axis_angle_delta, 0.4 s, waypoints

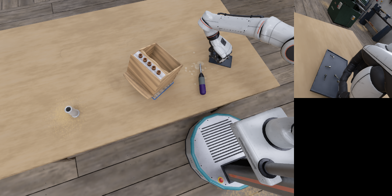R 600 66 19, -7 -4 -100, -72 -69 8, 0, tips 24 58 154, 27 74 156, 10 62 96, -14 58 86, -31 57 77. Base. Camera 198 706 838, 32 -14 -94, -32 -95 3

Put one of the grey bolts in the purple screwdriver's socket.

position: 0.2 0.3 0.6; rotation: 0.29 0.14 0.94 5.1; thumb: 0.0 0.3 -0.2; index: 0.0 -0.2 -0.1; middle: 0.0 0.0 0.0; ring: 0.0 0.0 0.1; little: 0.1 0.0 0.0
